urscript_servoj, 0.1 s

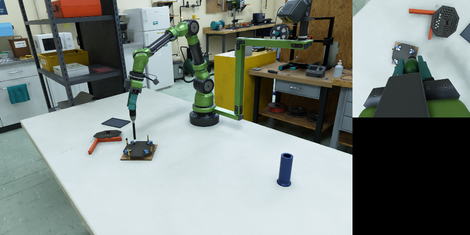R joints 9 10 10 104 -25 57 14, 442 -19 212, 31 -9 -95, -38 -92 -3, 36. Camera 946 965 590, -56 -73 -38, -77 63 -6
servoj([0.1564, 0.1748, 0.1806, 1.8074, -0.4403, 1.0034, 0.2365])
rq_move(157)

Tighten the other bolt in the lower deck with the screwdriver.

servoj([0.1565, 0.1744, 0.1807, 1.8067, -0.4403, 1.0049, 0.2361])
rq_move(255)
